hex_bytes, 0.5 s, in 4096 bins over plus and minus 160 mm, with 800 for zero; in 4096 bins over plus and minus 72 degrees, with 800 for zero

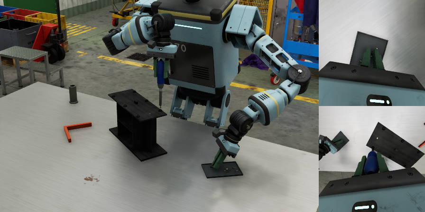R 10 613 1604, -4 99 -13, -96 0 28, 29. L 235 940 1452, -42 90 -9, -21 0 98, 10. Base. Camera 966, 0 42 91, 100 -1 0

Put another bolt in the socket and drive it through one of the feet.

7FF80182C800800800FF0800800800800800800E92800800800
